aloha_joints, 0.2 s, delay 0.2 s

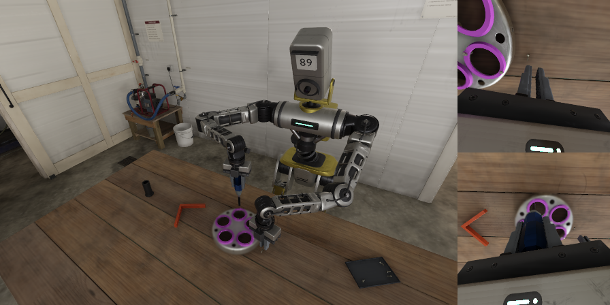R joints 84 50 -84 118 87 -93 53, 384 -181 193, 0 0 -100, -25 97 0, 33. L joints 55 -1 -52 60 40 -99 35, 513 11 64, 0 0 -100, 16 99 0, 10. Torso joints 411. Base. Camera 1021 246 854, -68 -50 -54, -55 83 -7
[0.952, -0.014, -0.904, 1.056, 0.700, -1.735, 0.612, 0.09, 1.470, 0.875, -1.466, 2.058, 1.526, -1.624, 0.928, 0.30, 0.411, 0.000, 0.000, 0.000]

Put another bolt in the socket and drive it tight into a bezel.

[0.958, -0.050, -0.915, 1.002, 0.685, -1.700, 0.611, 0.09, 1.472, 0.876, -1.464, 2.059, 1.529, -1.626, 0.928, 0.21, 0.412, 0.000, 0.000, 0.000]
